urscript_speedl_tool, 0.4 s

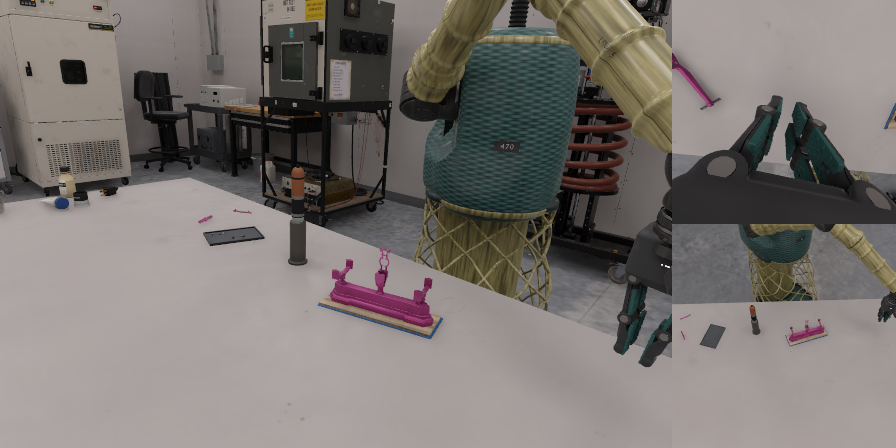R 396 304 479, -1 99 12, -65 -9 75, 16. Camera 429, 1 32 95, 100 -3 0

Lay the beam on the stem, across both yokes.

speedl(in_tool([-0.035, -0.218, 0.063, 0.10, 0.14, -1.17]), a=5)
rq_move(218)
